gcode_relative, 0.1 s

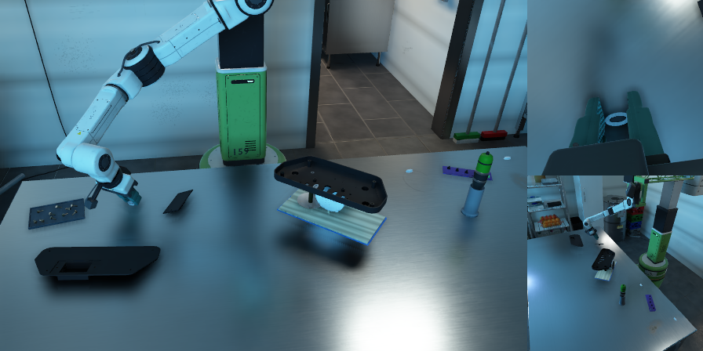R 568 -387 19, -43 26 -87, 52 85 0, 25. Base. Camera 1741 -161 844, -83 12 -55, 14 99 0

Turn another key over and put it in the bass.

G91 G1 X-0.9 Y0.1 Z-0.7 A0.0 B0.0 C0.0 S21.8
